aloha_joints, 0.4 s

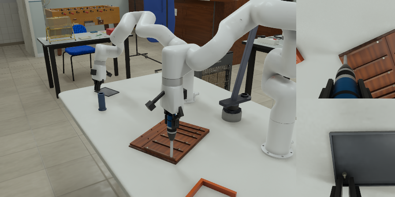R joints -15 45 -43 100 56 53 77, 468 -761 35, 23 8 -97, -30 95 0, 10. L joints 16 -1 6 125 0 56 21, 481 163 189, 0 0 -100, 0 -100 0, 37. Camera 1018 978 688, -44 -81 -39, -88 48 -3
[0.281, -0.019, 0.096, 2.178, 0.001, 0.973, 0.374, 0.42, -0.256, 0.787, -0.749, 1.741, 0.975, 0.923, 1.343, 0.11]

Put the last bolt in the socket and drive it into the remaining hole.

[0.281, -0.020, 0.096, 2.177, 0.002, 0.976, 0.374, 0.31, -0.256, 0.787, -0.747, 1.743, 0.976, 0.920, 1.342, 0.11]
